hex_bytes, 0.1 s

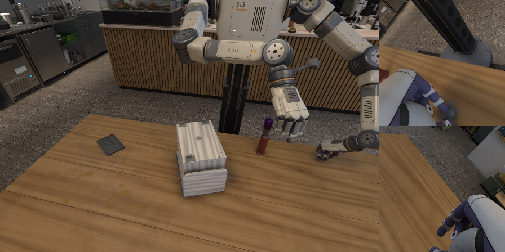R 276 352 406, 3 100 -4, 17 -4 -98, 8, tips 14 31 124, 15 63 126, 6 44 74, -10 40 66, -21 39 60. L 653 693 629, 0 100 0, 67 0 -74, 2, tips 15 -34 124, 16 -59 125, 6 -44 74, -10 -40 66, -21 -39 59. Base. Camera 712, 0 62 79, 100 0 0

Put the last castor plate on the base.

800800800800800800EA7800800800800800800800800800800800800800800800800801809800800800FF6800800800800800800800800800800800800800800800800800800
